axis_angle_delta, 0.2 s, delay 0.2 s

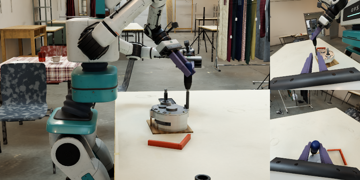R 442 -68 240, 57 -42 -70, -58 -81 0, 34. L 475 138 207, -17 -96 -20, -98 17 0, 20. Base. Camera 140 -1693 519, 4 98 -21, 100 -4 -1

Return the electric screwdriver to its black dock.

right position: 0.0 0.0 0.6; rotation: 0.64 0.73 0.25 0.2; gripper: 2.4
left position: 0.0 0.0 0.0
base: 0.0 0.0 0.0
